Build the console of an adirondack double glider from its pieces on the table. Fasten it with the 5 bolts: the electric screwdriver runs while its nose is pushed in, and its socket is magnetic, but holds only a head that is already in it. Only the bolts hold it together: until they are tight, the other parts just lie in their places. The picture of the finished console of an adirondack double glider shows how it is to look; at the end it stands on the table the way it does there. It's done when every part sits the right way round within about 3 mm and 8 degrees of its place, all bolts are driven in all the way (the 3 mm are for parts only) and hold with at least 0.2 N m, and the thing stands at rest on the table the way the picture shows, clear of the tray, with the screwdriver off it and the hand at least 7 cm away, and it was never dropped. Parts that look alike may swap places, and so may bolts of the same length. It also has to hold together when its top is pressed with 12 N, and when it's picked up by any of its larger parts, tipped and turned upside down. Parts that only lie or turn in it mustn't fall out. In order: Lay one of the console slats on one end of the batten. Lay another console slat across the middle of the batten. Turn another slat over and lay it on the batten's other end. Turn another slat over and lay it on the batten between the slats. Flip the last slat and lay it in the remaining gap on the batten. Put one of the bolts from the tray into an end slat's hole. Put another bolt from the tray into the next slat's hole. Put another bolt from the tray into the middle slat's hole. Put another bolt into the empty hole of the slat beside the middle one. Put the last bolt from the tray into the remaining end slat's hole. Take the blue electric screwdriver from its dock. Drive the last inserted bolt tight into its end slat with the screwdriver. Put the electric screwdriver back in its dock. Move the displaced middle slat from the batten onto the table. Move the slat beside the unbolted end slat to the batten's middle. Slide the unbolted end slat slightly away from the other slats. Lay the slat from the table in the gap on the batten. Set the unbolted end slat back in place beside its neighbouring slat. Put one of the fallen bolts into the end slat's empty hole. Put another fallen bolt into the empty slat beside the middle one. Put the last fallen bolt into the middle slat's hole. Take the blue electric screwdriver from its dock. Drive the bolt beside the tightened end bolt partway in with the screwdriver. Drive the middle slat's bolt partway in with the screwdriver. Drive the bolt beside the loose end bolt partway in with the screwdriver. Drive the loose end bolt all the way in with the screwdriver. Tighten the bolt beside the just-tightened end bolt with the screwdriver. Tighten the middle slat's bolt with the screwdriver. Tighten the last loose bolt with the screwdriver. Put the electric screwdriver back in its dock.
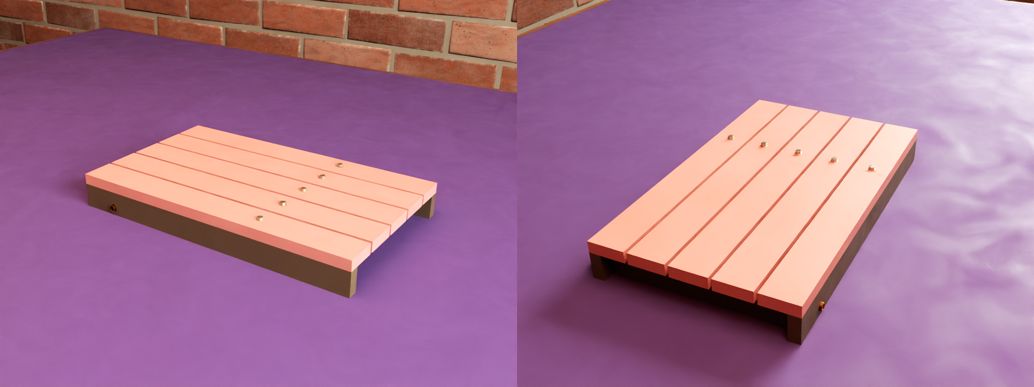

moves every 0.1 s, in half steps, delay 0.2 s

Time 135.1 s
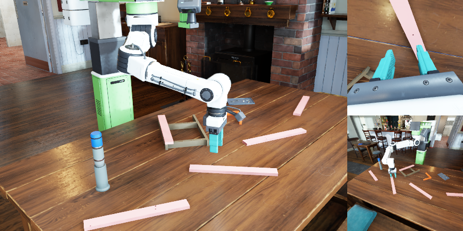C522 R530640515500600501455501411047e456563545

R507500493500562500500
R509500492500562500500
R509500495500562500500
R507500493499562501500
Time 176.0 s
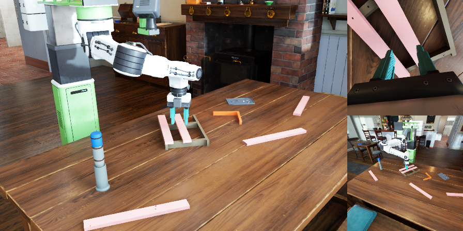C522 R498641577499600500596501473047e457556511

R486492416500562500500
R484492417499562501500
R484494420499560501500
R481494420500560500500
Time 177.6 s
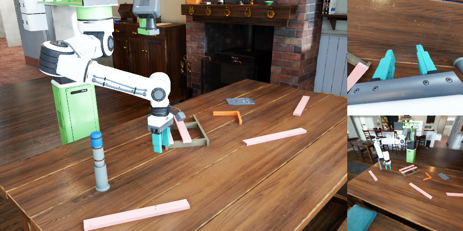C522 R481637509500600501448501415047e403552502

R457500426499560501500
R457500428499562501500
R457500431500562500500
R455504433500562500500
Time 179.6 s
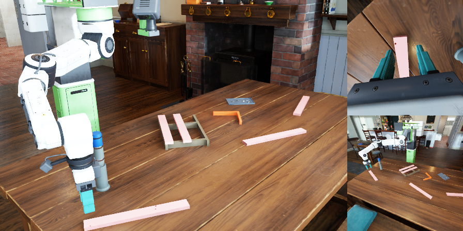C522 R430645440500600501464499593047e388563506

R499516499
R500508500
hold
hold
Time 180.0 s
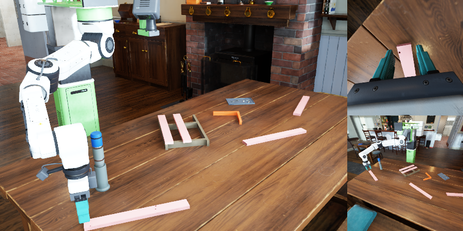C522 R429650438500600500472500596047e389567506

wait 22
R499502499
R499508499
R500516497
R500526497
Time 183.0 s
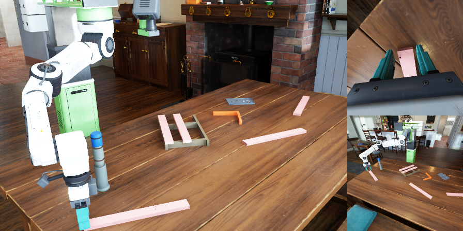C522 R429656437500600500471500596047e391571506

hold
hold
R499500499500500500460
R499500499500500500460
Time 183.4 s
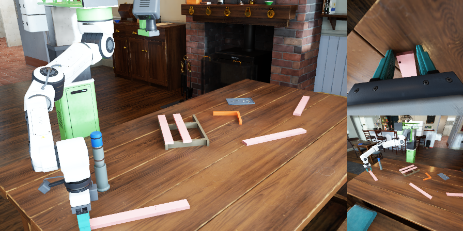C522 R429659437500600500471500596047e392573506

R500500500500500500460
hold
R500500500500500500460
R500500500500500500464
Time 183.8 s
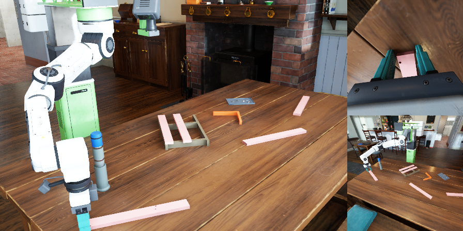C522 R428659437500600500471500596040e392573506

hold
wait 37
Re498520504
Re495530507
Re495532507
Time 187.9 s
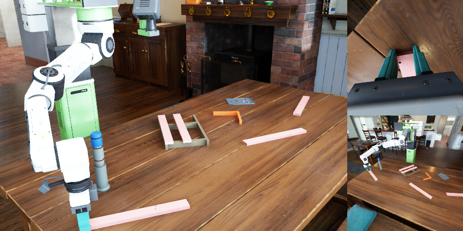C522 R428659437500600500471500596034e393573506

Re498530507
R501500501e500530508
Re501530507
Re502530509
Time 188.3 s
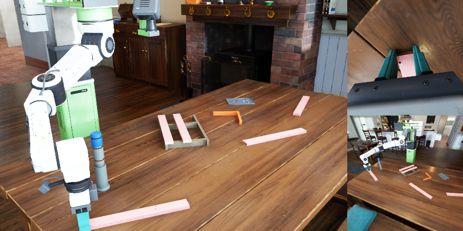C522 R428659437500600500471500596034e392579507

Re504530507
Re505528509
Re505530509
hold
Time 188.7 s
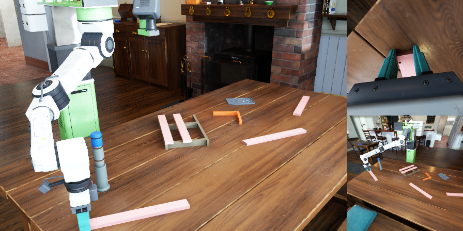C522 R428659437500600500471500596034e392585509

hold
R500500500
Re504506502
hold
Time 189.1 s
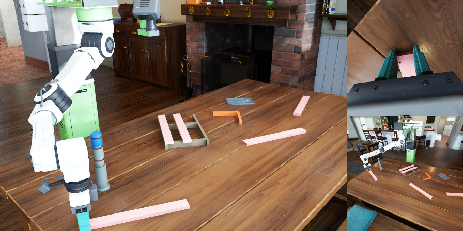C522 R428659437500600500471500596034e393589510

hold
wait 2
R501496501
R501490501
R499476501
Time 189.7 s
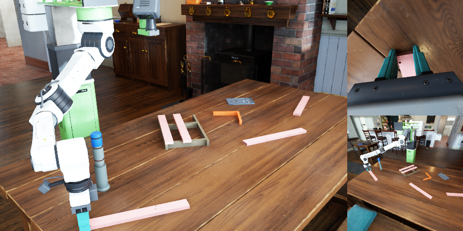C522 R428659437500600500471500596034e393590511

R499460501
R501450499501498499500
R503446497501492499500
R507452496501484499500
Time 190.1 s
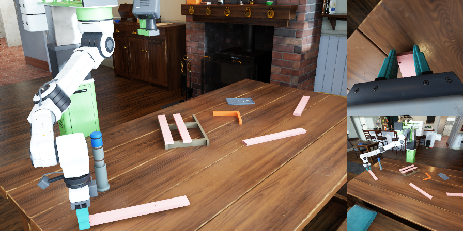C522 R428655437500600500471500596034e391588511

R512462492501476499500
R518478490501470499500
R519494488499466499500
R518510490499468499500
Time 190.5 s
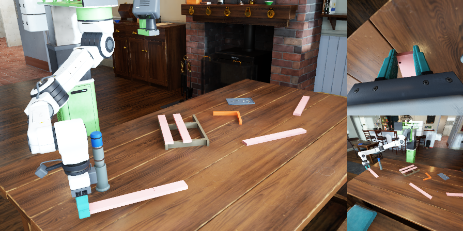C522 R430645436500600501461499592034e392583509

R513526494500476497500
R509538498501484499500
R503548500500492500500
R503546500
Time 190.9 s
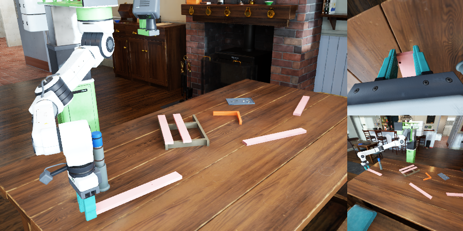C522 R433647434500600500441500581034e396582507

R500538500
R500528500
R500516500
R503508500501498499500
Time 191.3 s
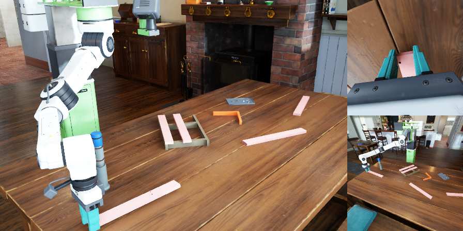C522 R434657434500600500438500578034e400586508

hold
R501498501
hold
hold
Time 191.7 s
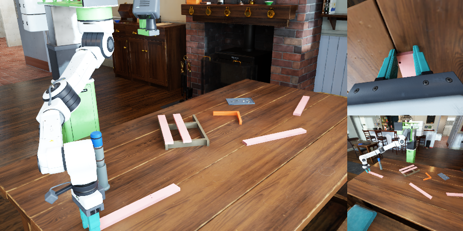C522 R434659434500600500437500578034e401586508

hold
R500498500501500499509
R500492500
R501482501
R501466501
R503450503
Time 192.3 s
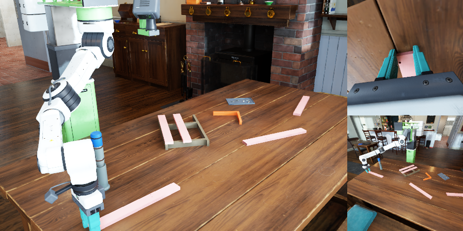C522 R434658434500600501437500578034e401586508

R505432506
R508418509
R515408514
R520406519500500500500
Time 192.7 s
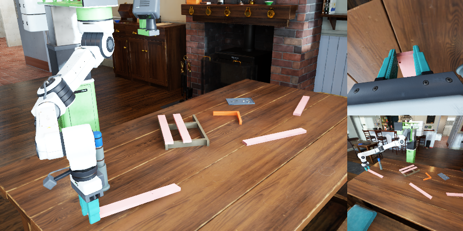C522 R435647434500600501437500578035e397583507

R526408523
R531410526e495472494
R537414532
R542416538
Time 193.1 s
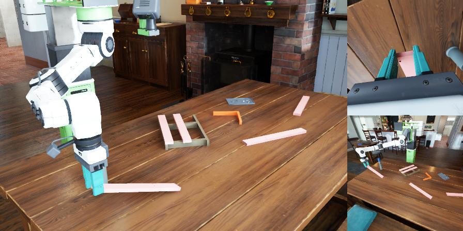C522 R440627439500600500437500578035e393575506

R547420541e505458493
R552426542e506442492
R556432544e509436492
R560438546e515438492
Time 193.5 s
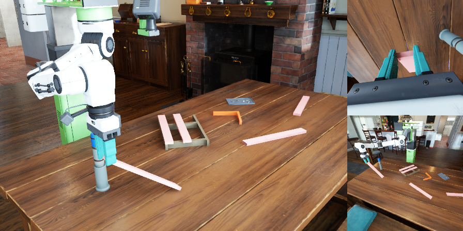C522 R449609447500600500438500578034e393568505

R564442547e520440493
R567450550e526448496
R567458550
R565466549e533464497
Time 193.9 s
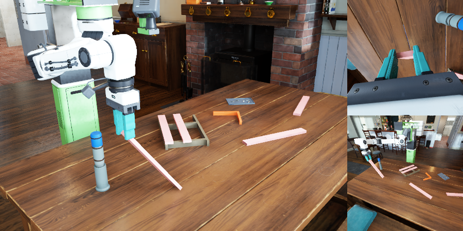C522 R462596457500600500437500578034e395555504

R564474547
R565478549e538476498
R568482549
R567488550
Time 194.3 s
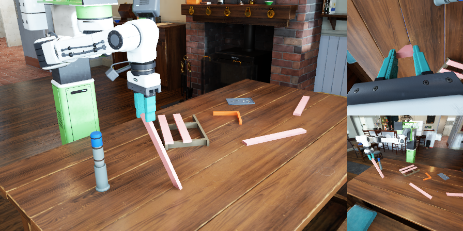C522 R475589467500600500437500578034e402547503

R568492552
R568496552
R568502552
R567508553
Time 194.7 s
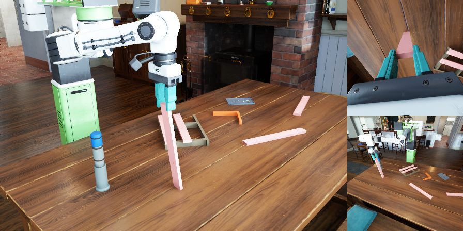C522 R490586478500600500437499578035e412543502

R567512553
R569516553
R572520553
R574526555
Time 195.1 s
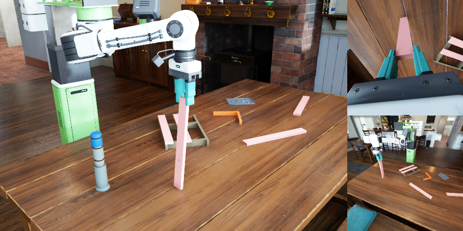C522 R504587490500600500437500578034e423543502

R574532558
R574534558e566524513
R572540556
R572546556
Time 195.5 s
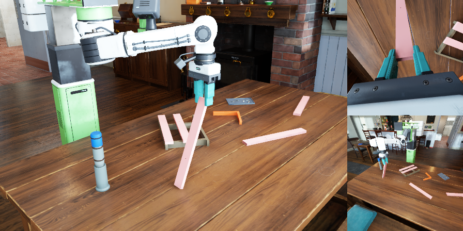C522 R520592502499600500437499578034e437545504

R572548553
R569552553
R565556552
R561560547
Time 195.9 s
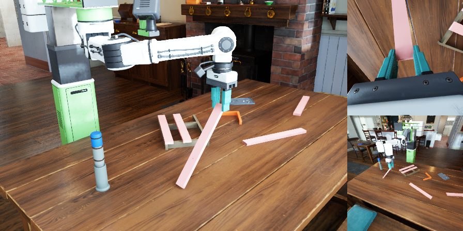C522 R535603514499600500437499578034e452551509

R557566545
R553570541
R548576538
R545580538
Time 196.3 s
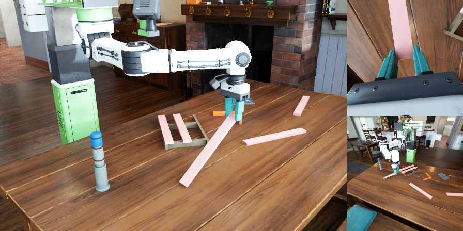C522 R548616524499600500437499578034e465557515

R536584534
R527590527
R522590518
R516586512
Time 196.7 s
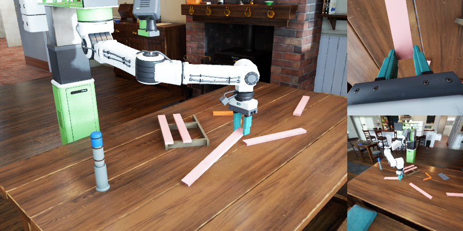C522 R556634532499600500437499578035e474566523

R511576509
R507566505
R503552503
R500534503500500500514
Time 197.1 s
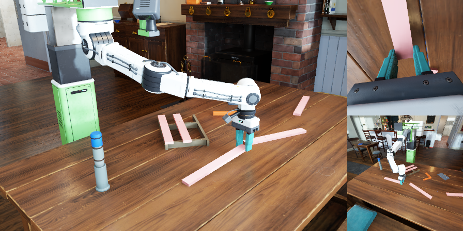C522 R560652534500600500437499578034e479576529

R499518501500500500512
R500506500
hold
hold
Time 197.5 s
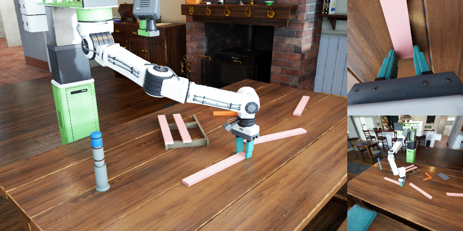C522 R560659535500600500437500578035e480580532

hold
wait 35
R499498501
R500492500
R499482499
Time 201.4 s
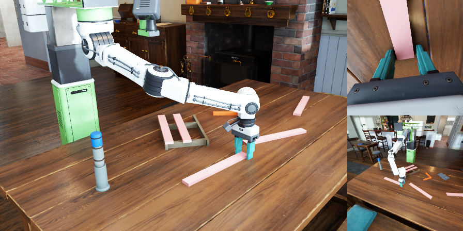C522 R560659535500600500437499578047e480580532

R490474492
R480468483
R465464470
R451466461
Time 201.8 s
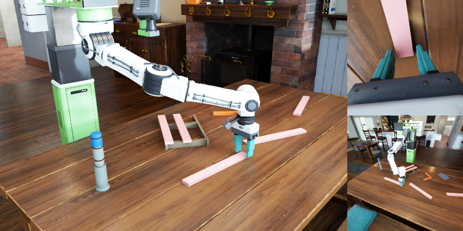C522 R559656534500600500437499578047e479579530

R437472451
R429480445
R425490441
R428500441e425506462
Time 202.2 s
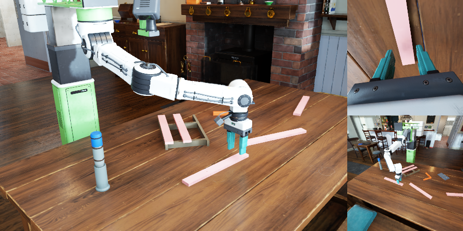C522 R549649526500600500437500578047e469575520

R436504450
R447506462
R464506476
R480506483
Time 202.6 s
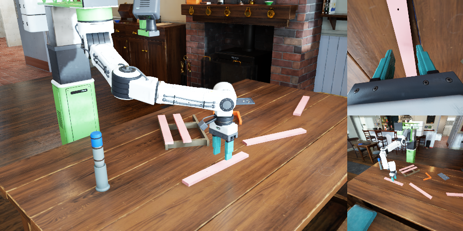C522 R535648514500600500437500578047e453575511

hold
R497500497
hold
hold
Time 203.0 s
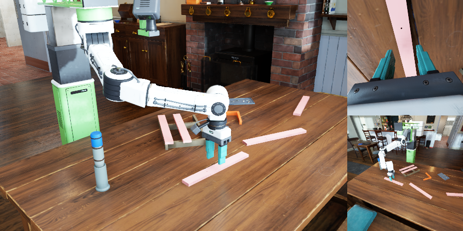C522 R529649510500600500437500578047e448576509

R500498500
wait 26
R501504501
R504508504
R505516506
R507522507
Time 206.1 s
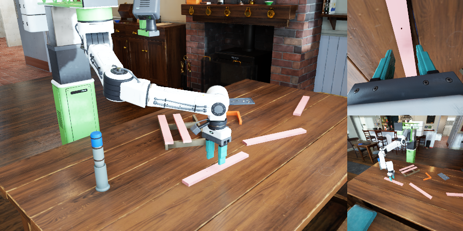C522 R530650510500600500437499578047e449576510

R505526506
R505526506
R503520503
R501512501
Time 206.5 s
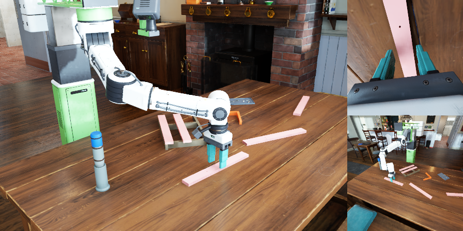C522 R531655511500600500437499578047e450578511

hold
hold
R500498500499500499460
R500498500499500499460
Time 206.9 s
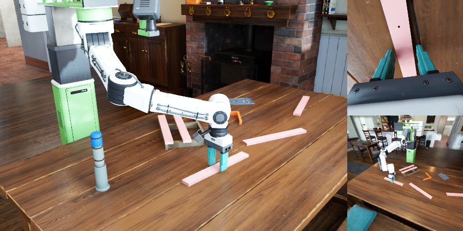C522 R531657512500600500437499578047e451580512

R499500499500500500460
R500500500
R500500500500500500460
hold
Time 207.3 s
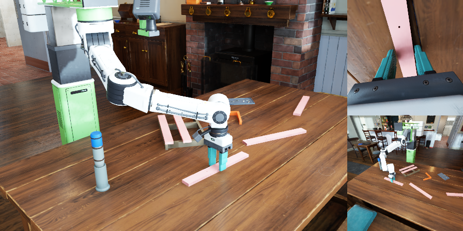C522 R531657511500600500437500578036e451580511

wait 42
R500498500
R500492500
R500482500
R500464503
R500450503500498500500
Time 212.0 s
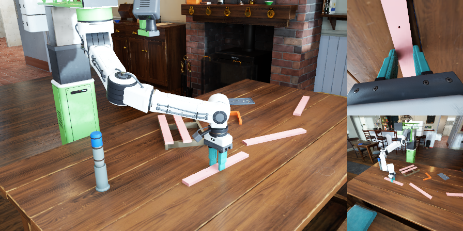C522 R531657511500600500437500578034e451580511

R498446510500488500500
R496448517501478501500
R496460525501466501500
R495472534500454500500
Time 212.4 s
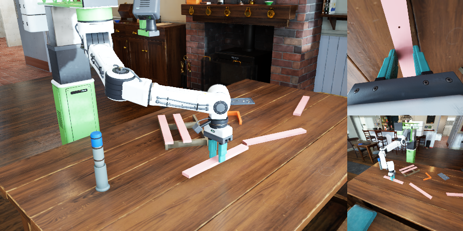C522 R531648512500600500435500576034e450575510

R494482541500444500500
R494486544500440500500
R495488545500438500500
R495488545500438500500
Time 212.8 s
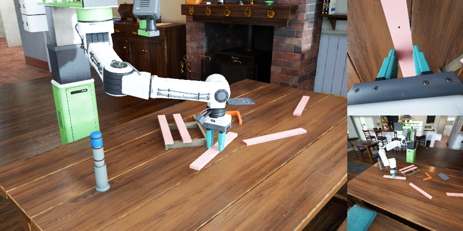C522 R530641519500600500414500551034e449571509

R495490545500438500500
R495492545501438501500
R494490544501438501500
R494490544500438500500
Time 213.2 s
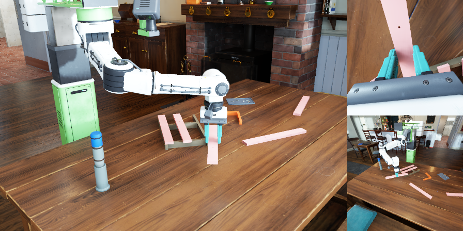C522 R529639529500600500400500506034e450569509

R494492544500438500500
R495494545500438500500
R495494545500440500500
R493494546500440500500
